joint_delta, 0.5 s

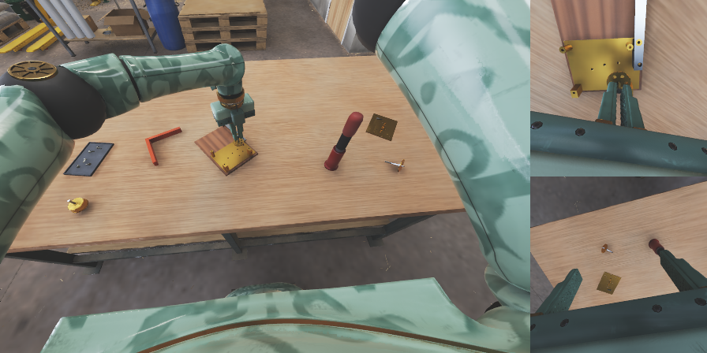R joints 120 -22 67 104 4 150 28, 402 -410 381, 0 0 -100, 0 100 0, 110. L joints 103 6 -104 59 125 -94 102, 605 45 94, 0 1 -100, 37 -93 -1, 8. Torso joints 244. Base. Camera 176 -7 504, 54 -5 -84, -9 -100 0

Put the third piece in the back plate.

L493494498494492506500492 B500500500
